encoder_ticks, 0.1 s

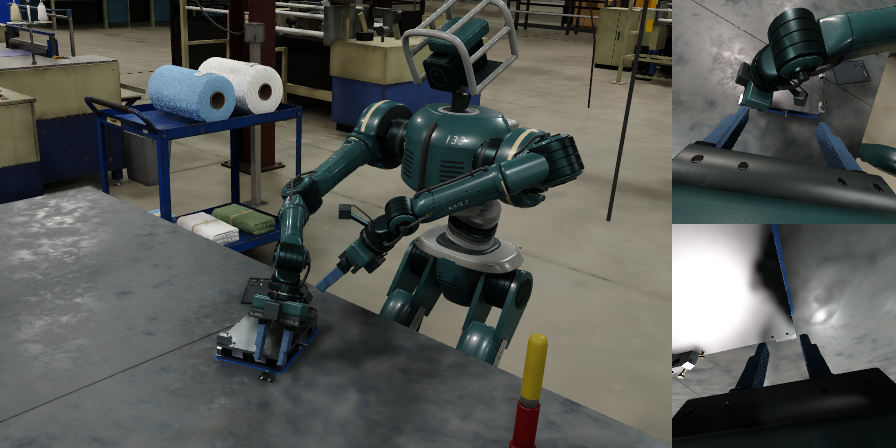R joints 67 3 -76 51 -127 61 -154, 641 6 44, 40 16 -90, -39 92 0, 43. L joints -65 144 51 100 132 -26 -35, 518 60 208, 24 -62 -74, -94 -35 0, 90. Torso joints 374. Base. Camera 1496 991 816, -68 -65 -34, -70 72 3
2806,2087,1183,2625,603,2741,300,43,1308,3686,2630,3189,3552,1755,1653,90,374,0,0,2048

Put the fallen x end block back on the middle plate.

2804,2079,1182,2608,603,2733,295,43,1308,3686,2630,3189,3552,1755,1653,90,374,0,0,2048
